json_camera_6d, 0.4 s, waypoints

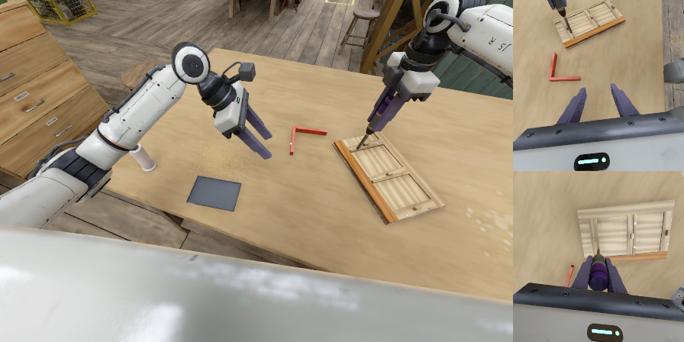R 354 -144 545, 2 55 84, 3 84 -55, 29. L 27 -73 507, 57 47 67, -6 84 -54, 60. Base. Camera 520, 0 -55 -84
{"right": {"position": [0.354, -0.144, 0.545], "rotation": [0.999, -0.032, 0.001, 0.027, 0.836, -0.547], "gripper": 0.029}, "left": {"position": [0.027, -0.073, 0.507], "rotation": [0.821, -0.272, -0.503, -0.056, 0.837, -0.544], "gripper": 0.060}, "base": [0.000, 0.000, 0.000]}

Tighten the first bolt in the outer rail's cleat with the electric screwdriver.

{"right": {"position": [0.354, -0.139, 0.553], "rotation": [1.000, -0.029, 0.005, 0.027, 0.836, -0.548], "gripper": 0.000}, "left": {"position": [0.027, -0.073, 0.509], "rotation": [0.821, -0.274, -0.501, -0.056, 0.835, -0.548], "gripper": 0.060}, "base": [0.000, 0.000, 0.000]}
